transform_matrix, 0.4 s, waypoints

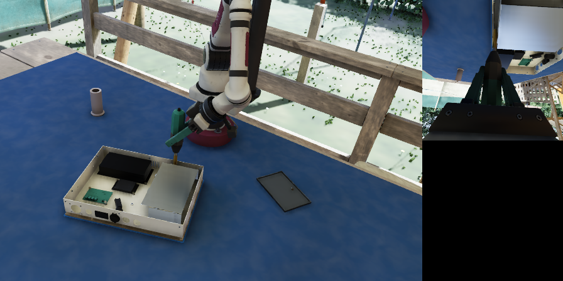R 267 38 142, 20 -63 -75, 95 30 0, 34. Camera 969 546 768, -71 -39 -58, -54 84 9
matrix: -0.228 0.953 0.201 0.267 0.711 0.304 -0.635 0.038 -0.666 -0.002 -0.746 0.142; gripper: 0.034

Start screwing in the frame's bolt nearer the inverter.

matrix: -0.230 0.953 0.198 0.267 0.713 0.304 -0.632 0.038 -0.663 -0.004 -0.749 0.144; gripper: 0.000
